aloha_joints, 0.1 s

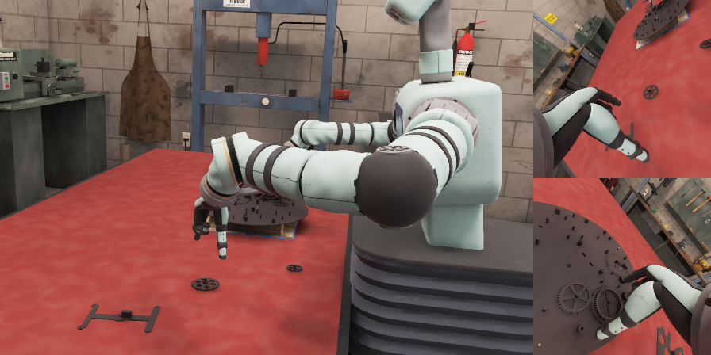R joints -2 69 3 114 79 -61 26, 435 -408 79, 3 3 -100, 97 22 3, 61, tips 13 -10 103, 13 89 104, 5 37 63. L joints 34 86 -30 122 101 -57 12, 443 275 153, 1 0 -100, -70 72 0, 59, tips 13 9 103, 13 -87 104, 5 -36 63. Torso joints 219. Base. Camera 209 1106 501, 16 -96 -25, -98 -17 5
[0.587, 1.496, -0.525, 2.121, 1.763, -0.987, 0.206, 0.73, 0.013, 0.009, 0.103, 0.013, -0.087, 0.104, 0.005, -0.036, 0.063, -0.038, 1.198, 0.051, 1.988, 1.383, -1.066, 0.453, 0.75, 0.013, -0.010, 0.103, 0.013, 0.089, 0.104, 0.005, 0.037, 0.063, 0.219, 0.000, 0.000, 0.000]

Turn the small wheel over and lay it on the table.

[0.599, 1.471, -0.544, 2.155, 1.725, -0.998, 0.239, 0.50, 0.013, -0.004, 0.098, 0.013, -0.071, 0.094, 0.005, -0.037, 0.063, -0.026, 1.231, 0.058, 2.007, 1.426, -1.082, 0.455, 0.75, 0.013, -0.011, 0.104, 0.013, 0.089, 0.104, 0.005, 0.037, 0.063, 0.219, 0.000, 0.000, 0.000]
